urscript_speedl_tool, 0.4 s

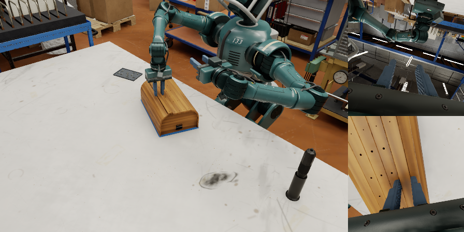R -59 699 1106, 0 100 0, -94 0 -35, 21. L 95 445 923, -46 1 89, -89 0 -46, 40. Base. Camera 1586, 1 60 80, 100 -1 0

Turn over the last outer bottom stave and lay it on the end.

speedl(in_tool([0.002, 0.001, 0.004, 0.00, 0.00, 0.00]), a=5) # right
rq_move(208) # right
speedl(in_tool([0.000, 0.000, 0.000, 0.00, 0.00, 0.00]), a=5) # left
rq_move(161) # left
set_base([0.000, 0.000, 0.000])
